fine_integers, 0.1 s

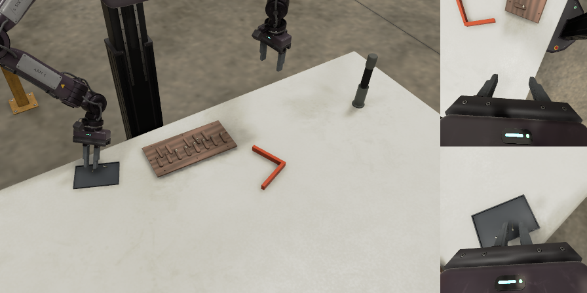R 315 -327 31, 42 -37 -83, -65 -76 1, 21. L 390 328 254, 0 0 -100, -98 -17 0, 68. Base. Camera 1350 -430 1148, -59 34 -74, 50 86 0
31491,-32691,3128,26451,-9779,8065,2104,38951,32807,25355,24054,-20165,55,6802,0,0,0

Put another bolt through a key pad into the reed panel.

31476,-32693,3145,26451,-9782,8059,2104,38965,32799,25352,24053,-20166,54,6802,0,-13,2
